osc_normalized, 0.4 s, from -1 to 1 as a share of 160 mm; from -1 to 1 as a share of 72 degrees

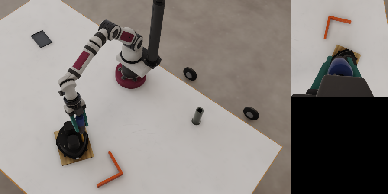R 482 117 222, 8 29 -95, 97 -24 1, 36. Camera 989 764 1655, -47 -31 -83, -63 78 6

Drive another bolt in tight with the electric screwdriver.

[-0.002, -0.004, 0.057, -0.002, -0.002, 0.018, 1.00]
